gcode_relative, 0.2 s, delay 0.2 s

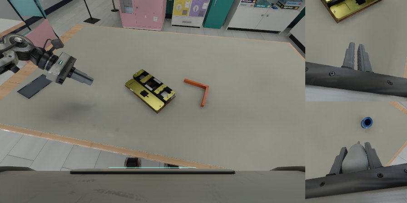R 301 -696 281, 12 -21 -97, -83 -56 2, 37. L 440 269 116, 0 -71 -71, -100 0 1, 8. Base. Head 0 57. Camera 110 0 462, 54 0 -84, 0 -100 0

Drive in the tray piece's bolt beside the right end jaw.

T1 G91 G1 X3.8 Y43.6 Z-8.7 A0.4 B0.5 C5.5 S22.1
T2 G91 G1 X0.0 Y0.0 Z0.0 A0.0 B0.0 C0.0 S9.0
